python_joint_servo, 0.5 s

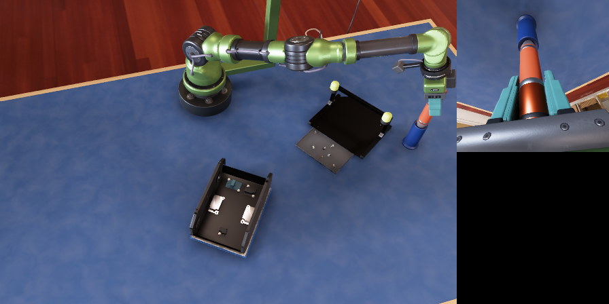R joints -39 68 74 38 -98 94 -11, 344 560 177, 17 30 -94, -85 52 1, 34. Camera 962 -178 1086, -55 15 -82, 26 97 0
arm.servo_j([-0.686, 1.188, 1.296, 0.656, -1.708, 1.639, -0.186])
arm.gripper.move(0.034)

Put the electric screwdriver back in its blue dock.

arm.servo_j([-0.674, 1.186, 1.301, 0.677, -1.710, 1.622, -0.170])
arm.gripper.move(0.052)
